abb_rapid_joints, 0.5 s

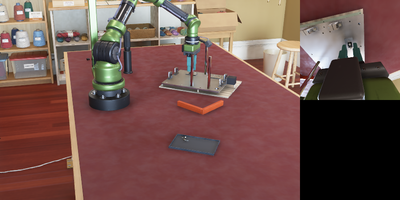R joints -51 43 -36 91 -133 -65 63, 423 209 54, 0 0 -100, 64 77 0, 21. Camera -162 -1522 617, 20 91 -37, 98 -22 -1
MoveAbsJ [-51.3,43.0,-36.0,91.0,-132.8,-64.9,63.0], vmax, fine, tool0;
g_MoveTo 21.2;

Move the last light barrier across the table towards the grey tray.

MoveAbsJ [-51.3,38.0,-34.2,86.5,-128.1,-74.9,70.4], vmax, fine, tool0;
g_MoveTo 32.2;
